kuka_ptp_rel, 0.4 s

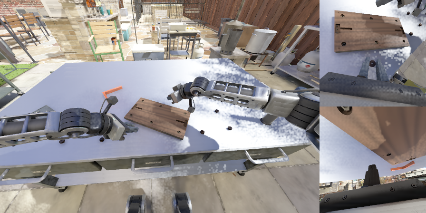R joints 72 39 -87 94 -122 40 24, 573 -77 66, 54 46 -70, -64 77 0, 0. L joints 71 62 -94 133 -129 43 38, 382 98 67, 39 -53 -75, -72 -68 11, 19. Torso joints 335. Base. Head -2 45. Camera 121 -3 451, 71 -3 -71, -4 -100 0

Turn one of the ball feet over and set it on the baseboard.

R: GRIP(0.4)
L: PTP_REL {A1 0.29, A2 0.58, A3 4.94, A4 -6.41, A5 23.72, A6 -6.65, A7 4.79}
L: GRIP(15.1)
